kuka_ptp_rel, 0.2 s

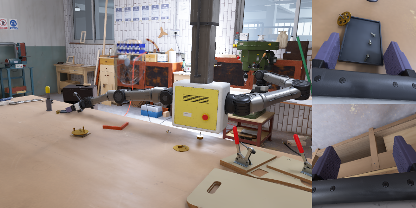R joints 109 53 -93 108 109 -99 77, 469 -262 172, -8 3 -100, -34 -94 0, 93. L joints 4 89 -98 19 92 -15 -82, -15 1079 34, -28 90 -33, 96 30 0, 78. Torso joints 117. Base. Camera -1530 -545 557, 85 47 -22, 49 -87 1

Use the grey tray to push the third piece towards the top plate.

L: PTP_REL {A1 0.91, A2 1.26, A3 -0.44, A4 2.93, A5 -7.10, A6 -1.11, A7 7.04}
L: GRIP(67.9)
